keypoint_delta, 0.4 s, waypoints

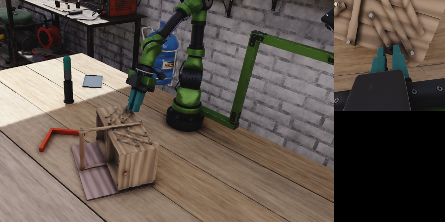R -58 530 949, -19 93 -30, -78 4 63, 14. Camera 708, 6 49 87, 99 -12 0

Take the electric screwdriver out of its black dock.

R500492500
